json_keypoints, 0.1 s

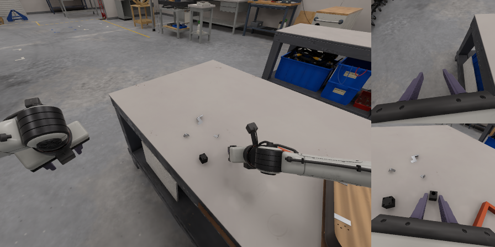R 595 -187 33, 71 4 -71, 6 -100 0, 35. L 451 378 147, 34 46 -82, 80 -60 0, 64. Base. Camera 154 3 553, 76 2 -66, 3 -100 0
{"right": {"points": [509.9, -192.3, 117.6, 593.1, -159.7, 32.8, 596.4, -214.9, 32.9]}, "left": {"points": [409.7, 323.0, 245.5, 484.8, 353.1, 147.3, 417.2, 403.6, 147.4]}, "base": [0.0, 0.0, 0.000]}

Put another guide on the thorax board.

{"right": {"points": [518.2, -191.5, 110.1, 601.4, -158.7, 25.5, 604.8, -213.9, 25.5]}}
